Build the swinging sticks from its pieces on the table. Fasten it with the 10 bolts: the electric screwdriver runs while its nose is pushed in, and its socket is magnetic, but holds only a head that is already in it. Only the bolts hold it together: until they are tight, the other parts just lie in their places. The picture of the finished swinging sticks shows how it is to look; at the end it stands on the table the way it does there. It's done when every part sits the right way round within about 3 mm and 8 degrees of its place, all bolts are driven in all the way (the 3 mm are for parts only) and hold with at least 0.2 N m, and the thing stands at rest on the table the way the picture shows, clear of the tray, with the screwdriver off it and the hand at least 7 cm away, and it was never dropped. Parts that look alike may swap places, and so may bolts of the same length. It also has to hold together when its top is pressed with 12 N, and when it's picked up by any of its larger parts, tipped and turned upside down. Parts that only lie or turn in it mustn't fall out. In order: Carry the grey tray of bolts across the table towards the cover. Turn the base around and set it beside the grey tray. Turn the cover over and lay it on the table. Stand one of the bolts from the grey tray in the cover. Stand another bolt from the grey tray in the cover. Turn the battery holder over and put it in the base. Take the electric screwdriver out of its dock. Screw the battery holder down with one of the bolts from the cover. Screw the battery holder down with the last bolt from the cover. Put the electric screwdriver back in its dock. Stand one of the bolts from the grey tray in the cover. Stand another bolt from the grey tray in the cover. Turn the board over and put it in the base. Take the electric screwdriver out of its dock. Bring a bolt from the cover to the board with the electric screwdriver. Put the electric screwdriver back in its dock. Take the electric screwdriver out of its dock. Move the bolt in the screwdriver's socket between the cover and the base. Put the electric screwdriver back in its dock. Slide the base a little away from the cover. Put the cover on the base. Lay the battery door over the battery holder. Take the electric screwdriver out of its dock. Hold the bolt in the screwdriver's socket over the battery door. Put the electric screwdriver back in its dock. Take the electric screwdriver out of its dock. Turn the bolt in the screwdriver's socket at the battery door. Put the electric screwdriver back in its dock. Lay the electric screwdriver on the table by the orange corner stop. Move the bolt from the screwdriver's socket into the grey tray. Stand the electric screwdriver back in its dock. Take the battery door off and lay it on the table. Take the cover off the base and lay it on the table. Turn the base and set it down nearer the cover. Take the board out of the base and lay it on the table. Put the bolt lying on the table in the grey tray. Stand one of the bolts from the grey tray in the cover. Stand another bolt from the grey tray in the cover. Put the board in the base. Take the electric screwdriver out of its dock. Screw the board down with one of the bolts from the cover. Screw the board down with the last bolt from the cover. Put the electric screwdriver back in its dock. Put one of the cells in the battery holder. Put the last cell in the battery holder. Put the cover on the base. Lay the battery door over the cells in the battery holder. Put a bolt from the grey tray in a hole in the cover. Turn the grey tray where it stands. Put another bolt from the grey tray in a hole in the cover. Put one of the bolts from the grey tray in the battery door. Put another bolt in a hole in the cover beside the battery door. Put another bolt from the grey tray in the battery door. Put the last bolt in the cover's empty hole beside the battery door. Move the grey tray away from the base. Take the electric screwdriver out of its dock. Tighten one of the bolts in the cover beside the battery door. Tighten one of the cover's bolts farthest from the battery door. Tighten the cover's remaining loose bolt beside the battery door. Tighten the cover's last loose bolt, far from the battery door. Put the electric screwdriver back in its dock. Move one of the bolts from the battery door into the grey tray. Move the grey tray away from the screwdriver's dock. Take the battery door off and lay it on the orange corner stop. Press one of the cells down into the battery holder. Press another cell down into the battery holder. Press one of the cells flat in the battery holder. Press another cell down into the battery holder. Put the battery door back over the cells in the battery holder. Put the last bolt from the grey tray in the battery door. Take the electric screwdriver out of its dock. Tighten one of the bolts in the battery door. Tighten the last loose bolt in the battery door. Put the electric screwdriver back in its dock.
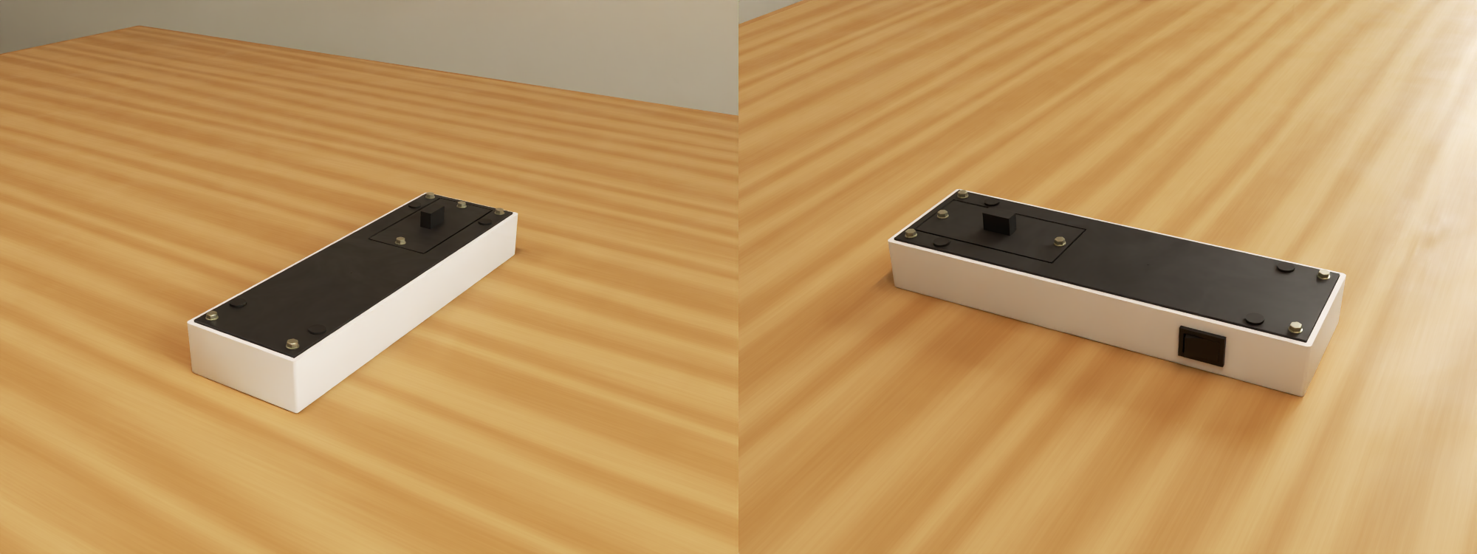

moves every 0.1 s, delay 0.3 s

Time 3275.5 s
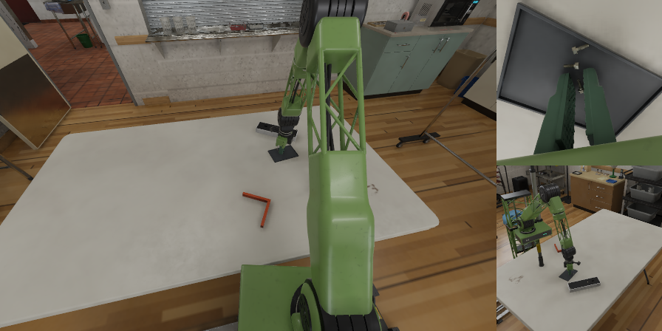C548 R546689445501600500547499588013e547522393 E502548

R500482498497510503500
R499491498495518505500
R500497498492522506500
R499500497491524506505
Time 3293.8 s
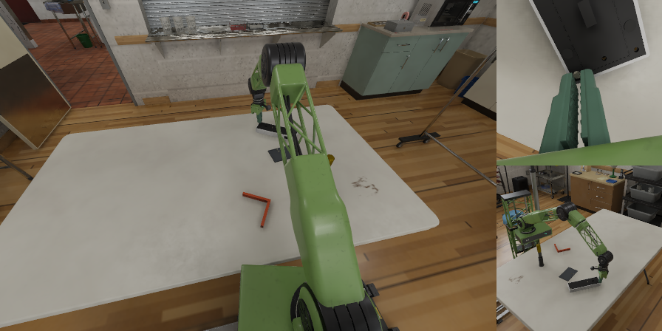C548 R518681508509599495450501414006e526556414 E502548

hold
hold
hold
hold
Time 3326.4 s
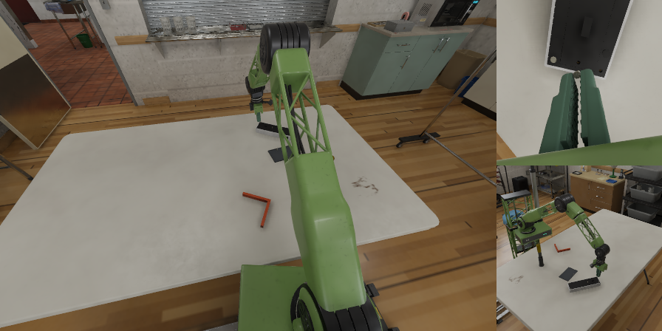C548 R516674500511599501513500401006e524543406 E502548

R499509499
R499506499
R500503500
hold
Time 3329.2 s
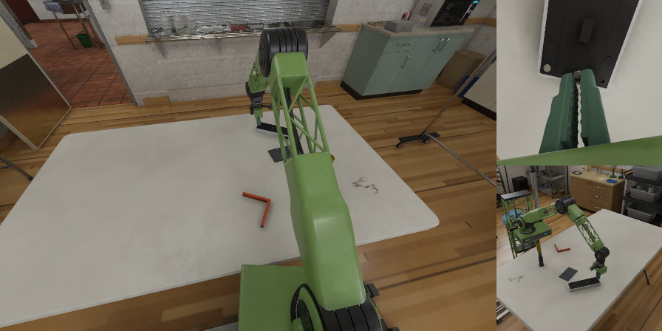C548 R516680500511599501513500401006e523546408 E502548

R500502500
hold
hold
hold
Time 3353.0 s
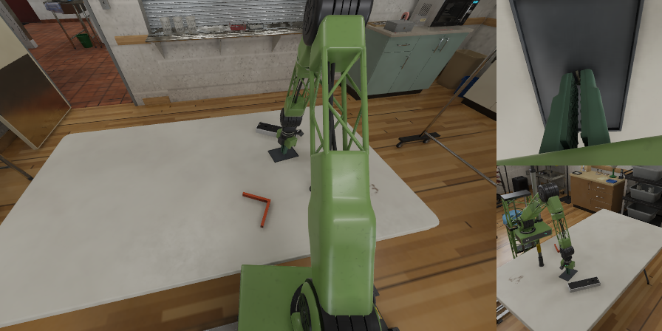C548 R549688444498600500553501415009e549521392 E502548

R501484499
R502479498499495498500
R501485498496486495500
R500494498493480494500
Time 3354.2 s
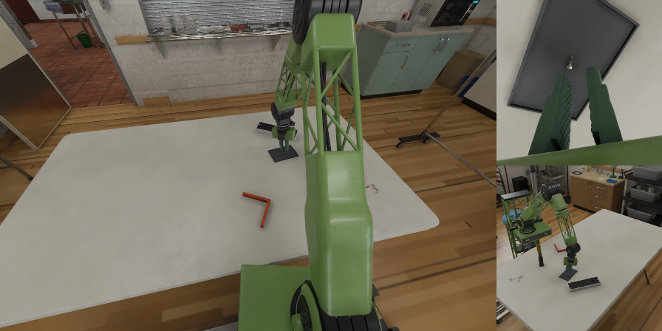C548 R550682442518597484589477461017e541520391 E502548

R502500499489475493500
R503499500489475493504
R503499500489475493500
R502500500489475492500
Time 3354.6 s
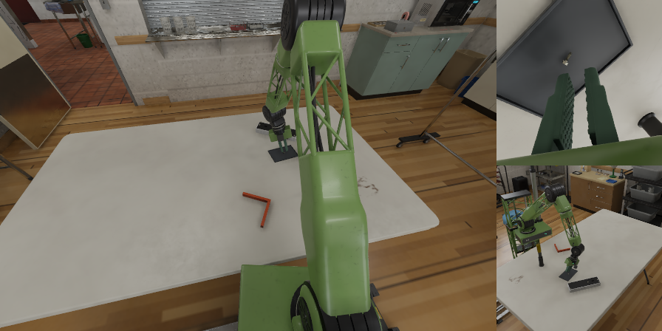C548 R551682441535591478594465503014e535524394 E502548

R502500500489475492500
R502499501489475492506
R503498501489476491500
R501499502489476491500
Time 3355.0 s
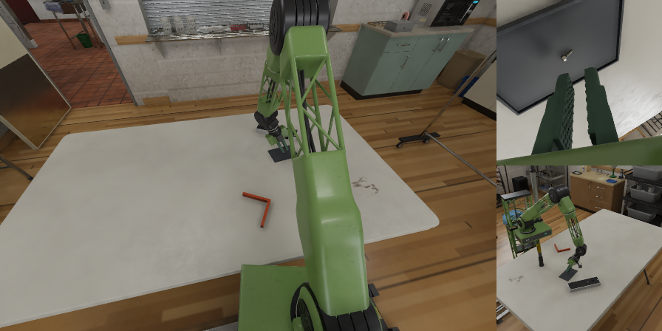C548 R552681440553583480580459544014e528527396 E502548

R501499503489476490500
R502499503489476490500
R501499503489476490500
R501498503489476490500
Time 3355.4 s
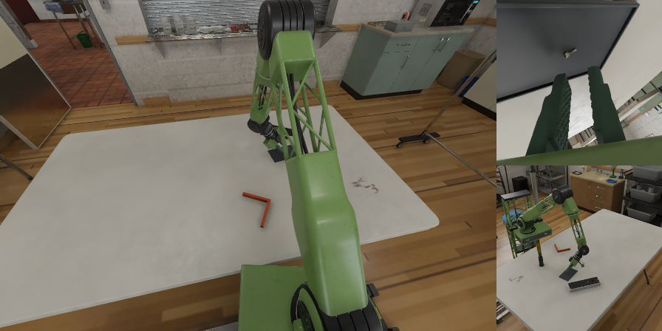C548 R554681441569572490551461577020e521530397 E502548

R501498504490476489505
R500500504490476489504
R499500504491476489500
R499499504491477489500
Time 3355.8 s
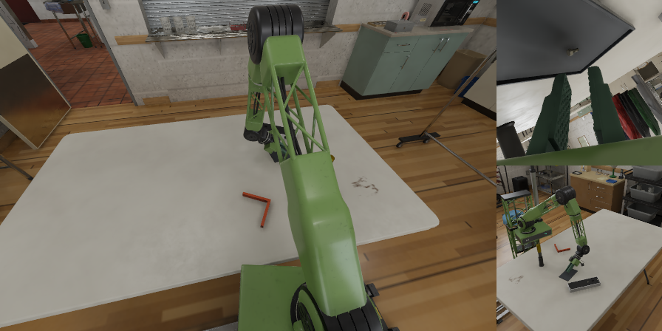C548 R555680442579561507513472595020e515533397 E502548

R498499503492479488500
R498499503494482489500
R499499502495488492500
R500499501497493494500
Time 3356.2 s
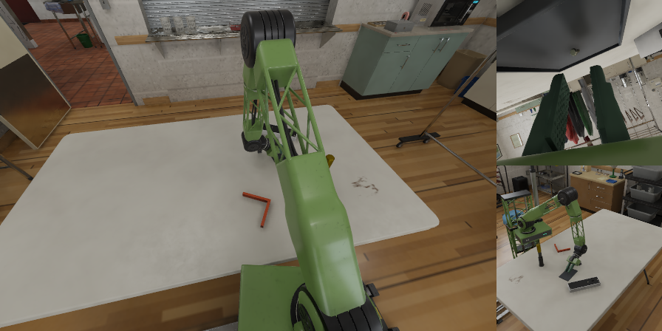C548 R555680444582549529474487596024e510535398 E502548

R500500500499496497500
hold
hold
hold
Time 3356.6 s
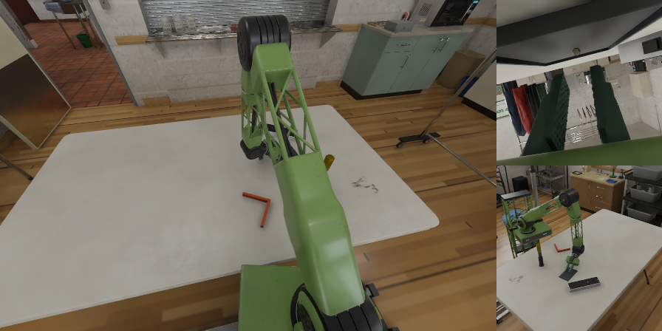C548 R554679445581541542455499589024e508538399 E502548

hold
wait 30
R500500500500500499493
R500504501
R500508503500499500489
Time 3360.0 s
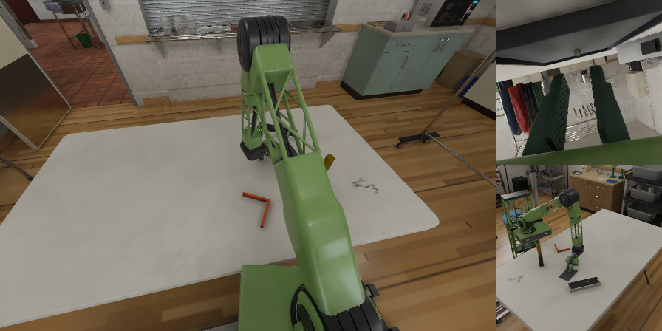C548 R554679445581541543453500588024e508538399 E502548

R500508503
R500507502500499500500
R500506502
R500505501
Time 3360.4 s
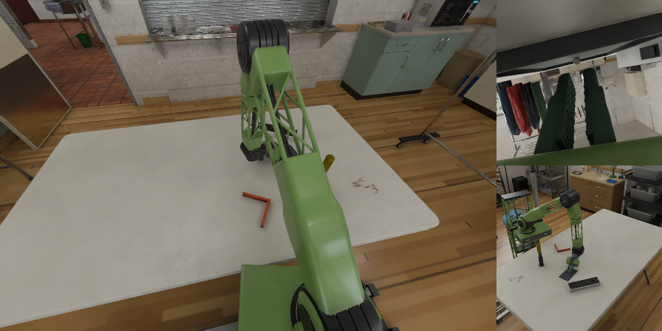C548 R554682446581540543453500588011e508540401 E502548

R500504500
R500504500
hold
hold
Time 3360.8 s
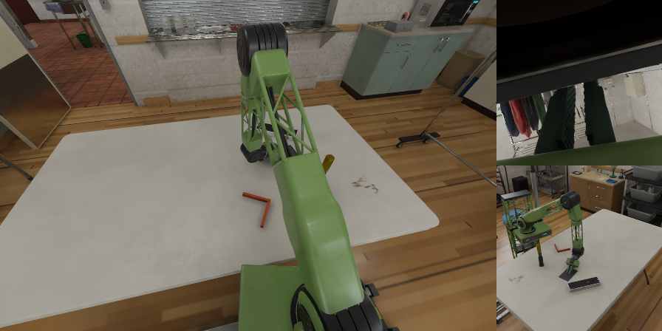C548 R554684446580540544452500588011e508543402 E502548

R500503500499500500489
hold
hold
R500502501500499501500
hold
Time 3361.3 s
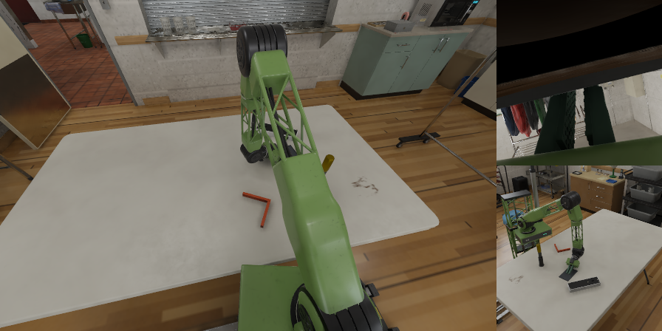C548 R554684446581540544452501588007e507543403 E502548

R500502500
hold
hold
hold
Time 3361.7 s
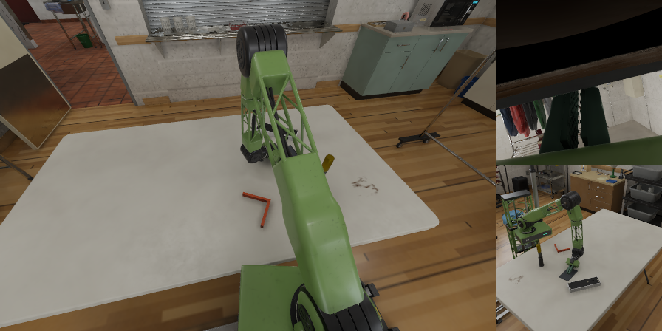C548 R554684447580540544452500587006e507543403 E502548

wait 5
R499499500
R498489502500501501500
R496481506500501505500
R491485514500503513500
R485494523500506521500
R479498529499507525500
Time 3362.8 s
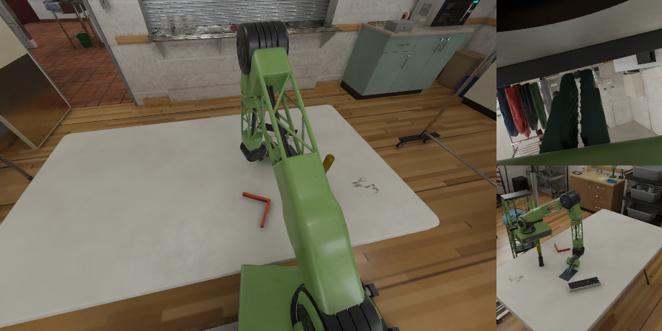C548 R554681447580541544452500588006e508541401 E502548

R476498530499508526500
R476500528498509526500
R478499526497509525500
R481498523497508521500
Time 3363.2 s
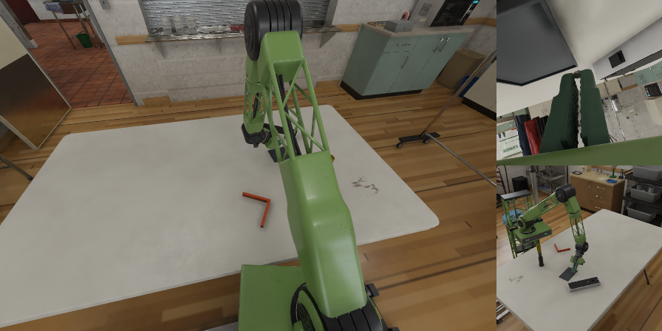C548 R546678458567565537463486592006e513530395 E502548

R485498521498507518500
R486498520498507516500
R486497519497508516500
R485498518496508515500
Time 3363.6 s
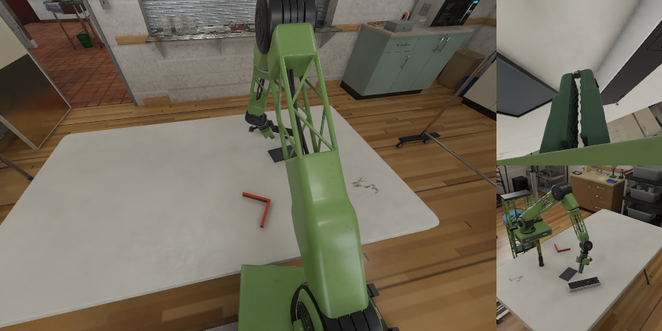C548 R536678469546585526481480596006e520525392 E502548

R485498517496508515500
R483498517495508515500
R484498518494508515500
R483498517494509515500
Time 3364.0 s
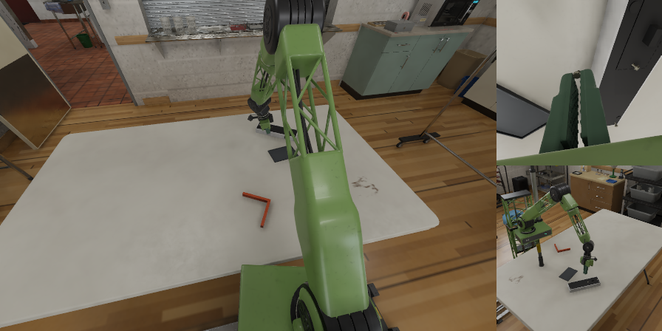C548 R530676477527594518498482598006e525526394 E502548

R482496518493510516500
R480494521492510517500
R484495519493508515500
R488496513495506511500
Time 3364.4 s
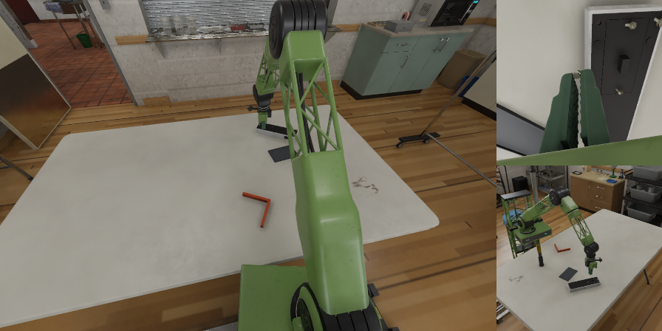C548 R522675485507599507514492599006e529530398 E502548

R493498507497504507500
R497500503498502503500
hold
R500500500
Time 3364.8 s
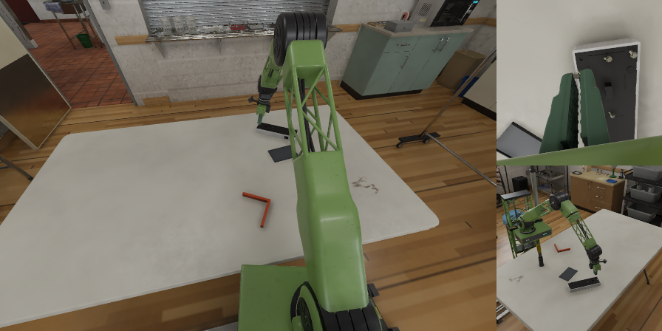C548 R515672493488599499525504597006e533537403 E502548

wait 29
R500504500
R500509500
R500513500
R500512500
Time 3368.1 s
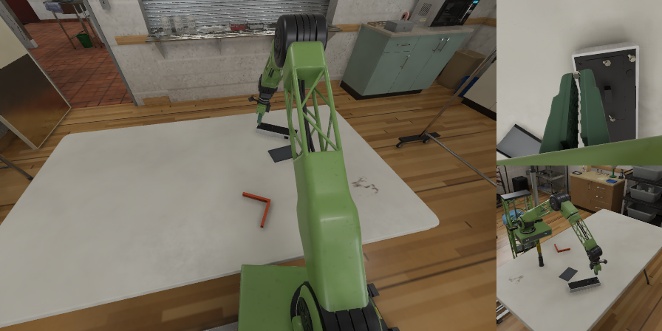C548 R514672493487599498526506596006e534538404 E502548

R501511500
R501509500
R501506500
hold
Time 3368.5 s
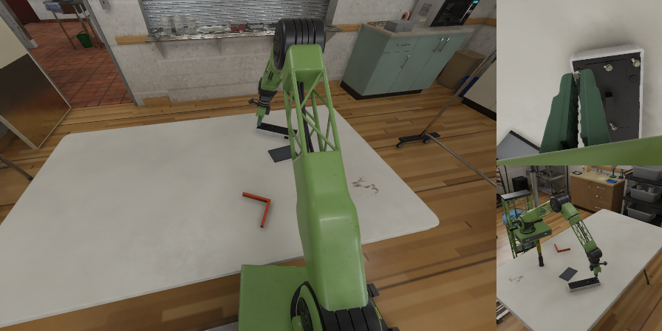C548 R514677493487599498526506596006e533540406 E502548

hold
R500500500
hold
hold
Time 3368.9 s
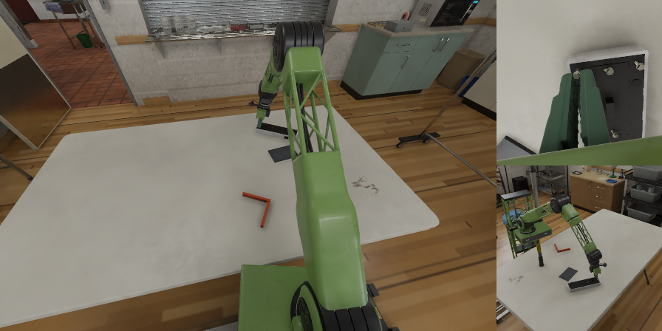C548 R515679493487599498526506596006e534542407 E502548

hold
hold
hold
hold
hold
hold
hold
R500501499
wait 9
R501501500
R501503501
R500504501
R500502500
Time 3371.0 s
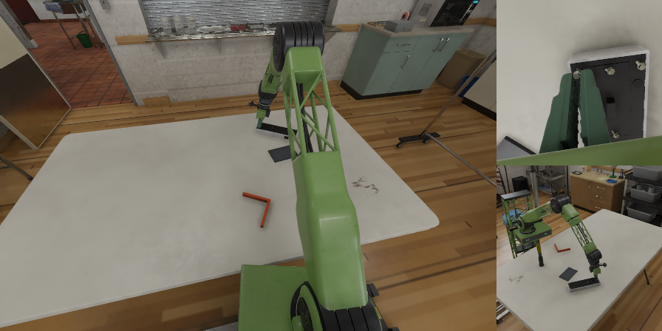C548 R515680493487599498526506596006e534542407 E502548

hold
hold
hold
hold
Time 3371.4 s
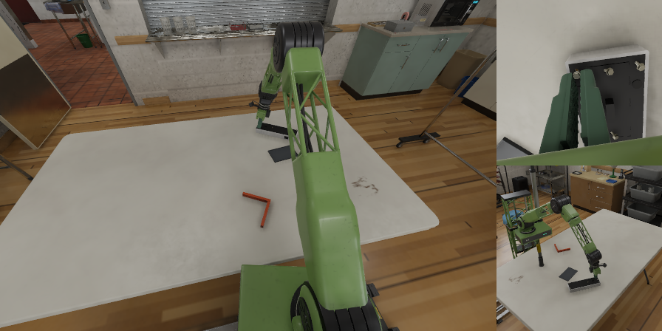C548 R515680493487599498526506596006e534542407 E502548

hold
hold
hold
hold
